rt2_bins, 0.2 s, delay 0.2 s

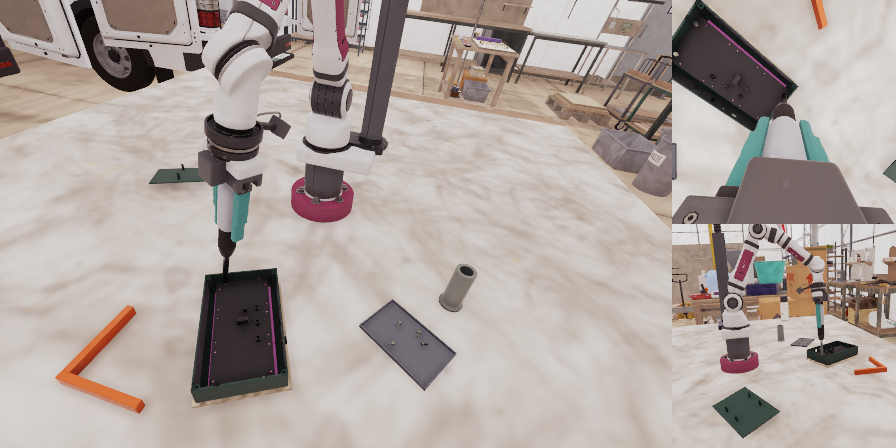R 357 -67 937, -1 -17 -99, -48 -87 15, 34. Camera 697 155 1258, -78 -12 -62, -23 97 10

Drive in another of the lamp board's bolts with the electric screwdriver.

0 128 125 128 129 126 128 255
